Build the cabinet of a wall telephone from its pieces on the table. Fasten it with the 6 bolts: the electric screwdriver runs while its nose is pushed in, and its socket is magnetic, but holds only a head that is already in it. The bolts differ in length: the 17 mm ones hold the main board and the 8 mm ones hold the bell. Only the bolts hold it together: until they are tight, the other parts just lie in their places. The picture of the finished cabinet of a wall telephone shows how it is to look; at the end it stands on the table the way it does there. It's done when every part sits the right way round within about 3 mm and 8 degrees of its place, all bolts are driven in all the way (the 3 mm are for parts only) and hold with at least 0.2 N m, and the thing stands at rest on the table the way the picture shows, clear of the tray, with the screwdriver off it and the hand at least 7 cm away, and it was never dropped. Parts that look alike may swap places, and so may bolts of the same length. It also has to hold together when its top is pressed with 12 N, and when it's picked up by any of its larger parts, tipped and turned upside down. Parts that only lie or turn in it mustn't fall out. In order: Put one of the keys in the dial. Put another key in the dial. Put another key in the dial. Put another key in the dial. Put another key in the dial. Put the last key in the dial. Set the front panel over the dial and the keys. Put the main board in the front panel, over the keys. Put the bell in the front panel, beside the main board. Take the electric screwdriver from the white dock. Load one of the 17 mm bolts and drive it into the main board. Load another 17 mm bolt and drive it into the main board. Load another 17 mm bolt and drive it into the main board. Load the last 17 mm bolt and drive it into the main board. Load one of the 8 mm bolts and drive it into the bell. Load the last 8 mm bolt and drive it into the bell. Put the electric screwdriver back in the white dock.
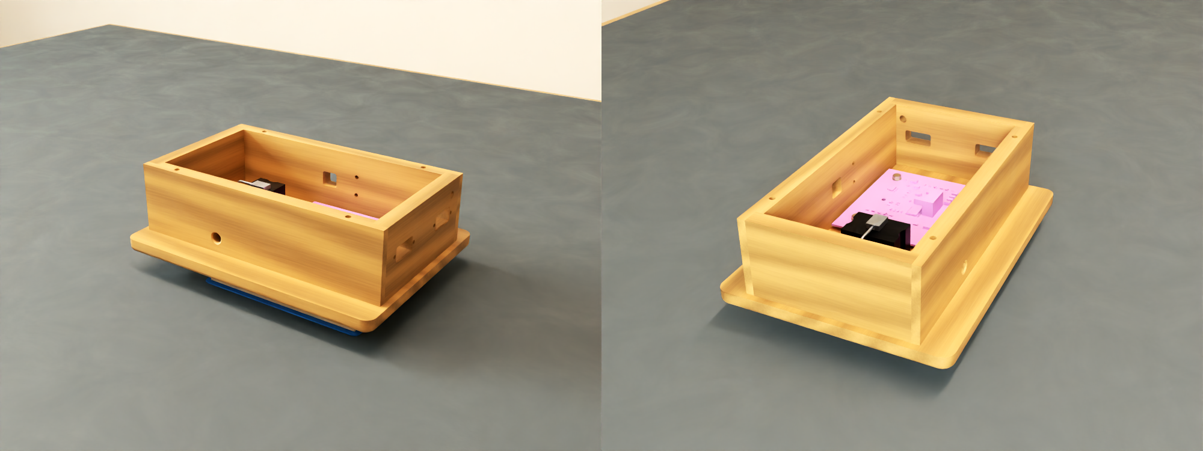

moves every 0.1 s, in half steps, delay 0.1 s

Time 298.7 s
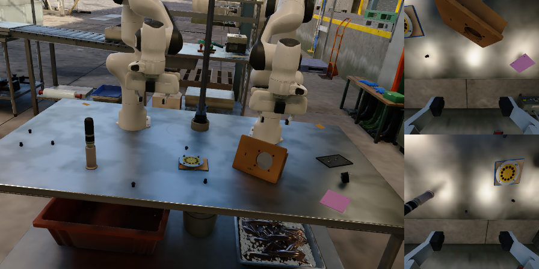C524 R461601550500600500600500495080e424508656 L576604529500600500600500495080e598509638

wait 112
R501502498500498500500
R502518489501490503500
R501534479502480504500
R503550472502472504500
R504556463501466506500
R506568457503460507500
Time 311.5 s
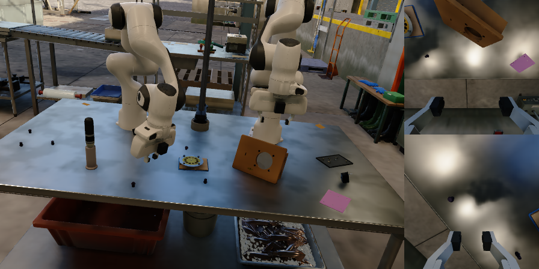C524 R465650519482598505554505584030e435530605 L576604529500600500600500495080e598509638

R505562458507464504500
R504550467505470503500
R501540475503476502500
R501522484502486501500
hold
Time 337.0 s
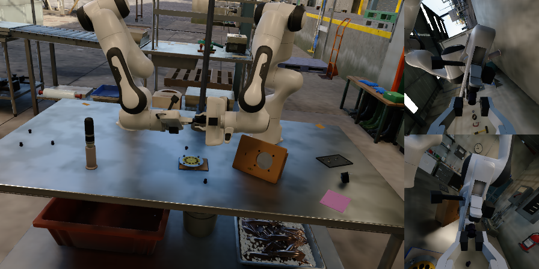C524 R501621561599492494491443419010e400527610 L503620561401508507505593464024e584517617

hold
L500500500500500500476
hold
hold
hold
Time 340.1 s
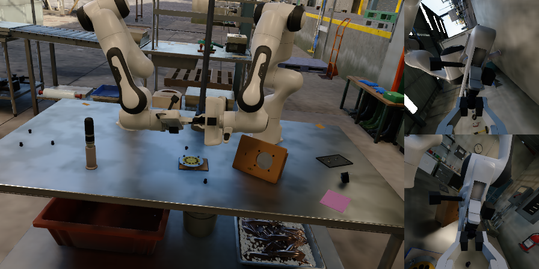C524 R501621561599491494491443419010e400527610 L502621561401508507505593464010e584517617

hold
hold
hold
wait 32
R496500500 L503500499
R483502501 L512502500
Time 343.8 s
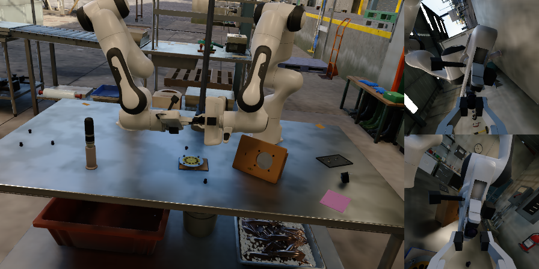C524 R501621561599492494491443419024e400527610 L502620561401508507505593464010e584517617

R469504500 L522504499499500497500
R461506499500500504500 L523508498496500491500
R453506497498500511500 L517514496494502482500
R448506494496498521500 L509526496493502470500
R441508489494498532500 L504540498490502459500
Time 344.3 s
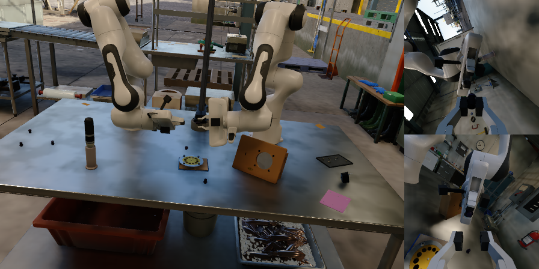C524 R491622561600497494494442419024e399524614 L507623561402517508513591461010e585516618

R439508488490498543500 L494550499489504446500
R437508484488496554500 L487558499487504438500
R437508484488494561500 L482562498485506432500
R433510482488494565500 L480564497485506432500
R431510483487492567500 L478560498486506435500
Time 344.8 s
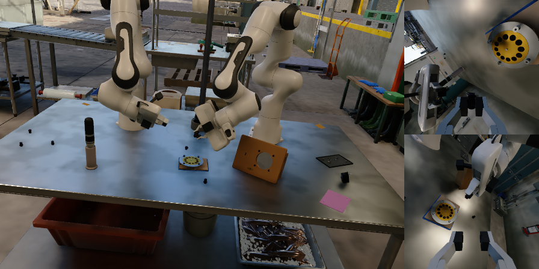C524 R474625557591542496525439425024e418512633 L505638560425566508554568451010e580516621

R429508482489490568500 L480556497487506441500
R430508485491488567500 L483550497487508445500
R430508487491486567500e553502535 L487546499489508449500
R431508490493484569500 L483544504492508453500
R433506491495484565500 L485544505492506455500
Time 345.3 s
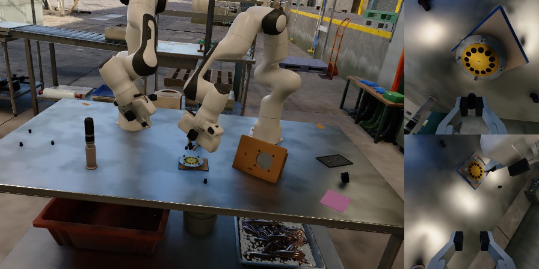C524 R454627554550587499565462435024e435510647 L501652560469595504576527441010e567522619

R439506493497486559500e547510515 L489542503493506463500e438530521
R445506494497486550500 L494536499495506471500
R454504498500488542500 L496530500498504477500
R464502497499492532500 L497522501498502485500
R482500498498496518500 L499512502
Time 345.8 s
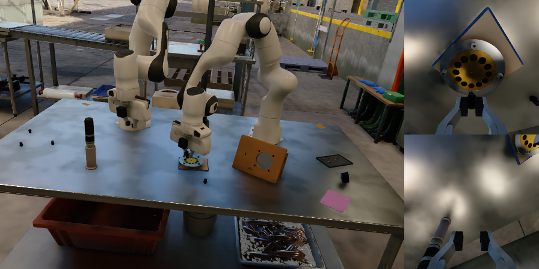C524 R439629552505600501583496445024e446513650 L499662560498600501578502437010e553529623

hold
R500500500 L500500500
hold
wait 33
L500502500
L498506499500502500500
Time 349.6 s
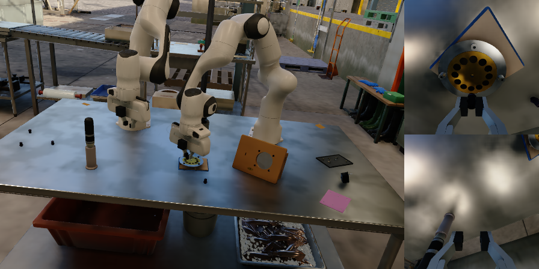C524 R438629552500600500584500445024e449513651 L499663560500600500577500437010e551530623

L498510499
L498512499
L500512500
L500510500
L500506500
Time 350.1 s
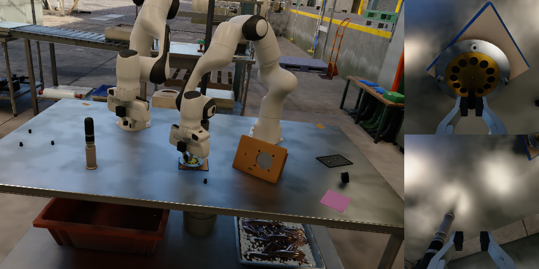C524 R438629552500600500584500445024e449513651 L499665560500600500577500436010e550532622

L500506500
L500506500499498502500
L500506500500492500500
L500504500500488500500
L498502499500486500500
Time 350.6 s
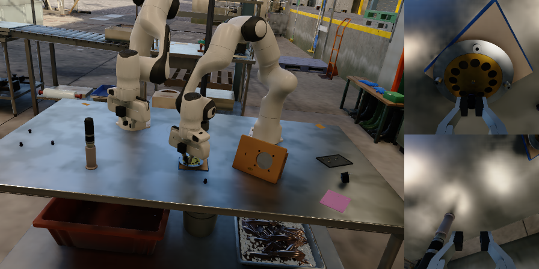C524 R438629552500600500584500445024e449513651 L499667559499600500580500439010e549533622

L498502499500486500500
L498502499500488500500
L498502499500488500500
L498502499500486500500
L498504499497488501500
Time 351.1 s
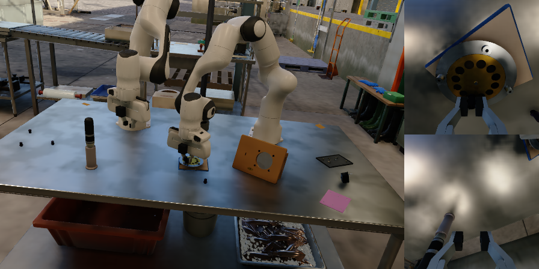C524 R438629552500600500584500445024e449513651 L499667560500600500586500450010e548533622

L498506499
hold
L498506499500500500500
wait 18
L498506499500504500500
L498502499500514500500
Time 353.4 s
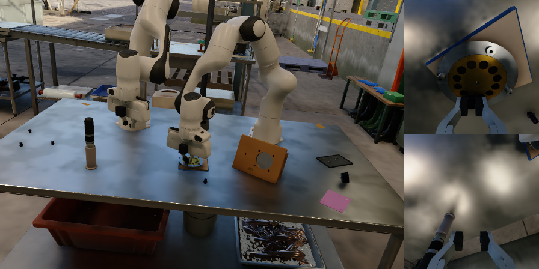C524 R438629552500600500584500445024e449513651 L499667560500600499588500453010e548533623

L500498500500524500500
L500494500501528498500
L500494500503524499500
L502498501502514501500
L503502499500502500500
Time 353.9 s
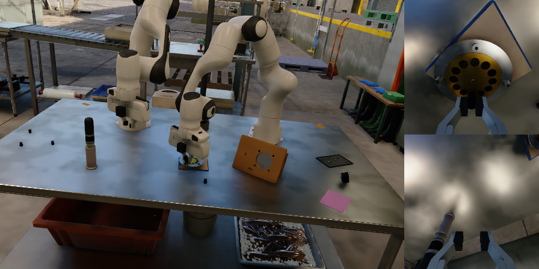C524 R438629552500600500584500445024e449513651 L499666559500600500577500436010e549532622

L500504500500494500500
L500504500500488500500
L502504501500486500500
L502504501500486500500
L502504501500486500500
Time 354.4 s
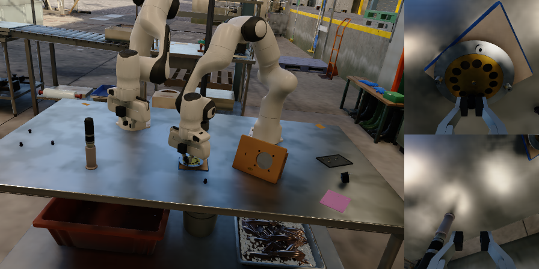C524 R438629552500600500584500445024e449513651 L499667560500600500582500443010e549533621

L502504501500486500500
L502504501500486500500
L500504500501488498500
hold
L503504499
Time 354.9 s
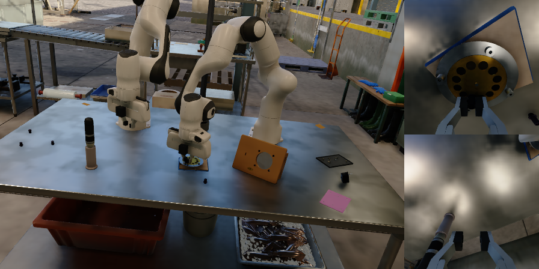C524 R438629552500600500584500445024e449513651 L499668560500600501588500453010e548533622

hold
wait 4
L503502499500500500514
L503502499500500500506
hold
hold
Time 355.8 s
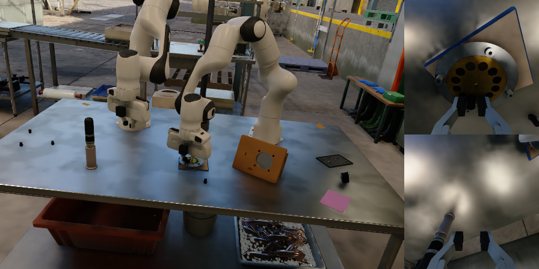C524 R438629552500600500584500445024e449513651 L499668560500600501588500453017e548533622

hold
hold
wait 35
Le503498495
Le510498487
L498496499e514494485
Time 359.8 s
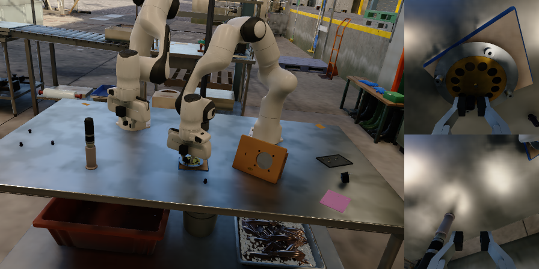C524 R438629552500600500584500445024e449513651 L499668559500600500588500453016e548533621

L498486499
L499476494500502500500
L498468485500504500500
L499462471500508500500
L501456456500512500500
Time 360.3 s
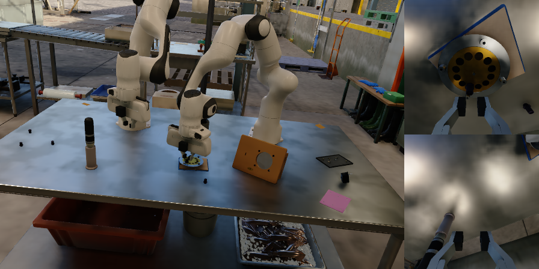C524 R438629552500600500584500445024e449513651 L498662557500600500587500451016e552531620

L501450442500516500500
L500450427500520500500
L504454418500524500500
L509456414500526500500
L513456414500530500500
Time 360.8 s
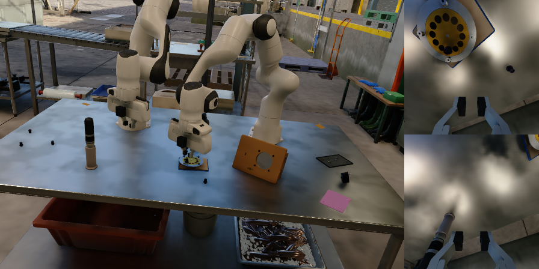C524 R438629552500600500584500445024e449513651 L499650539500600500576500435016e556530616

L524454416500532500500
R509500501500496500500 L537454422500534500500
R526498504502484501500 L548456433500538500500
R546498509502472504500 L557460450500540500500
R564500514504464505500 L568462467500540500500
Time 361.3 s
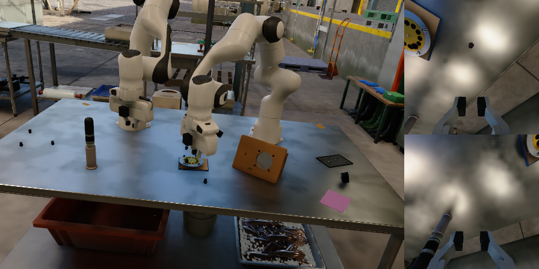C524 R441628553499600501588501452024e449513651 L508638518501600500550500414016e562530608

R577504519506458506500e509502512 L578468484500538500500
R589510524507454504500 L588474502500536500500
R595518528507450504500e501500498 L593478517500534500500
R593526532507448504500 L594482527500532500500
R590532537508448502506 L591486532500528500500
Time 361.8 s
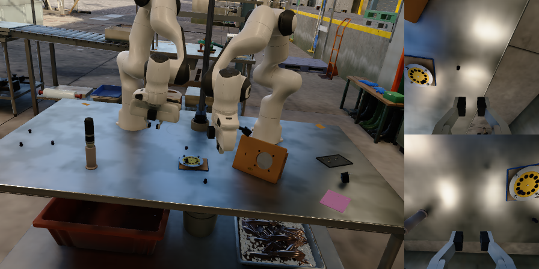C524 R464631559493600505600507494024e450514653 L531630518500600500516500401016e574522611

R587534542508452502500 L580490530500524500500
R584538547508452502500e524510491 L567496529501520498500
R580542549509452501500 L554500526501516498500
R575546551510454499500 L540502520501510498500
R573550552512456500500 L518502509501504498500
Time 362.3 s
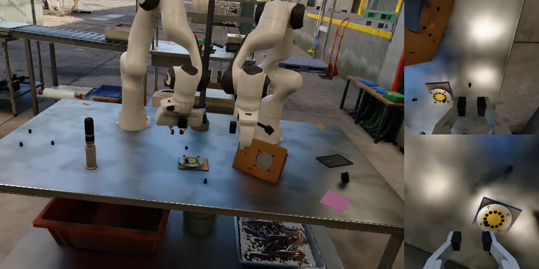C524 R487642571487599508591509540030e455516650 L550628526500600500496500400016e585515619

R568554554512456500500 L503502502
R562558552510456499500
R555562548510460499500
R548560544510464499500
R539554536507470500500
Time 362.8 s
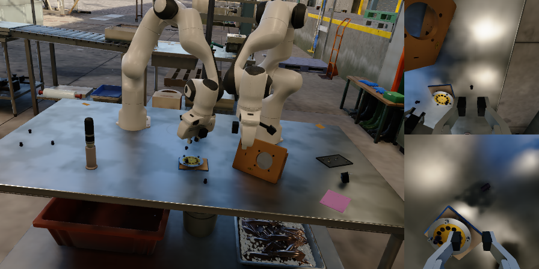C524 R504657585481597512567504574030e469524652 L551629526500600500495500400016e586515620

R529544530506476499500
R520532522504484498500
R508516510
R502504501501500498500
hold
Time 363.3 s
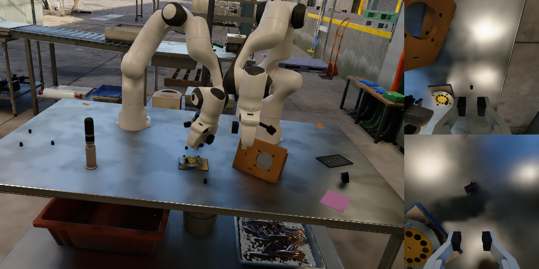C524 R510666591480597513554500584030e477531653 L551629526501600500495500400016e586515620

hold
hold
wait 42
R500500500500498500500
R497488501501488498500
R493472503501474494500
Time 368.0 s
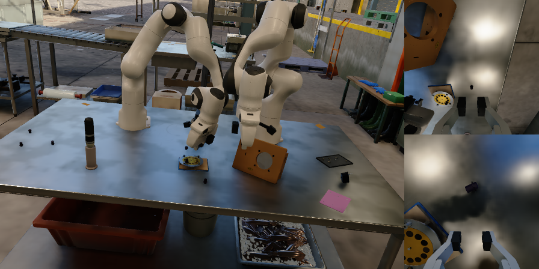C524 R510666591480597513553500585030e477531653 L551629526501600500495500400016e586515620

R491462504502464492500e457464494
R488462504502456492500
R486462503504446490500
R485462505504438490500
R482470506502436489500
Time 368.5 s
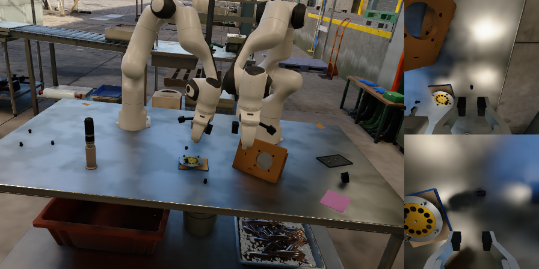C524 R507656592484598508513494599030e466522652 L551629526501600500495500400016e586515620

R483480508501436491496
R484488507501436494500
R485494505501436494500e465486485
R485502505500436493500
R484508507500434493500
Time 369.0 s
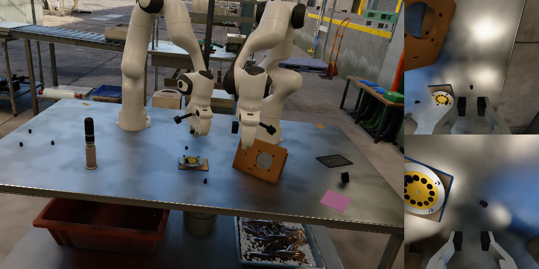C524 R503651594489599501452494588026e453515649 L551629526501600500495500400016e586515620

R484516507499434494500
R484524507498436496500
R484536507497438498500
R482544506496442500500
R486546503496450500500
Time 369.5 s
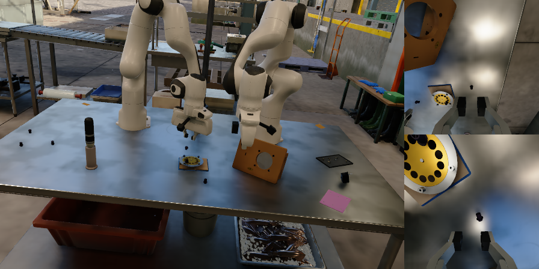C524 R498658596495600494410498543026e454516648 L551629526501600500495500400016e586515620

R492544502497460498500
R494542501498472499500
R494538501498482499500
R498530499498490499500e528522482
R499522497e531520500
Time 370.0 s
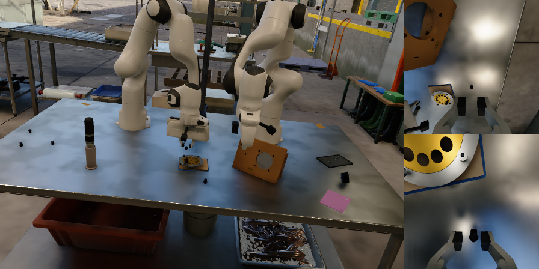C524 R496669596499600490401500515026e463522641 L551629526501600500495500400016e586515620

R498516499e530518512
R497514501e524514515
R499508502
hold
hold
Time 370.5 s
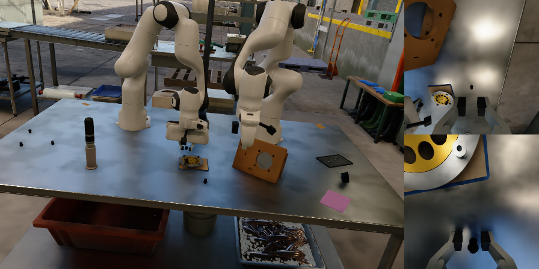C524 R496673596499600490401501514026e469526642 L551629526501600500495500400016e586515620

hold
hold
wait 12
R498500499
R496500500
hold
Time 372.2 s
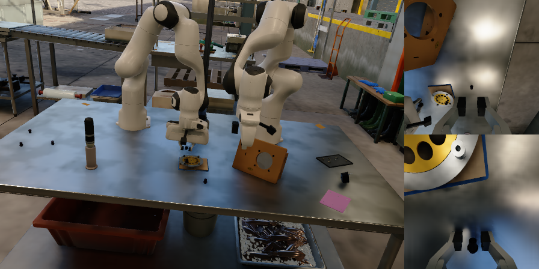C524 R496673596499599490401500514026e469526642 L551629526501600500495500400016e586515620

hold
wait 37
R500500500500498500474
hold
hold
hold
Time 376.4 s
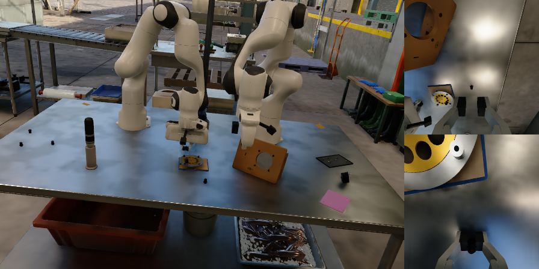C524 R496673596499599490401500513011e469526642 L551629526501600500495500400016e586515620

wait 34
R500498500
R500488500
R500478500
R500468500500502500500
R501458498501504498500
